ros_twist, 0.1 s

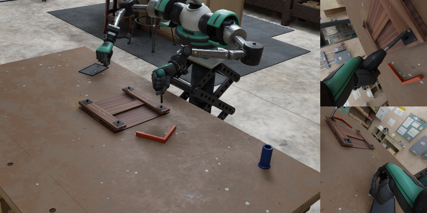R 554 -186 807, 20 17 -96, 83 50 26, 0, tips 18 40 105, 20 53 107, 6 45 64, -10 42 57, -22 41 52. L 675 386 912, 59 63 -51, -61 76 22, 0, tips 37 -65 102, 20 -36 72, 5 -34 72, -9 -29 69, -21 -28 68. Base. Camera 1787 1589 1714, -60 -65 -47, -75 66 5

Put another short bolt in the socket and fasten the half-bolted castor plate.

right_twist: {linear: {x: -0.005, y: 0.052, z: 0.011}, angular: {x: -0.07, y: -0.15, z: 0.33}}
right_gripper: {position: 0.000}
right_thumb: {thumb_x: 0.000, thumb_y: 0.000, thumb_z: 0.000}
right_index: {index_x: 0.000, index_y: 0.000, index_z: 0.000}
right_middle: {middle_x: 0.000, middle_y: 0.000, middle_z: 0.000}
right_ring: {ring_x: 0.000, ring_y: 0.000, ring_z: 0.000}
right_little: {little_x: 0.000, little_y: 0.000, little_z: 0.000}
left_twist: {linear: {x: 0.000, y: 0.000, z: 0.000}, angular: {x: 0.00, y: 0.00, z: 0.00}}
left_gripper: {position: 0.000}
left_thumb: {thumb_x: 0.000, thumb_y: 0.000, thumb_z: 0.000}
left_index: {index_x: 0.000, index_y: 0.000, index_z: 0.000}
left_middle: {middle_x: 0.000, middle_y: 0.000, middle_z: 0.000}
left_ring: {ring_x: 0.000, ring_y: 0.000, ring_z: 0.000}
left_little: {little_x: 0.000, little_y: 0.000, little_z: 0.000}
cmd_vel: {linear: {x: 0.000, y: 0.000}, angular: {z: 0.00}}
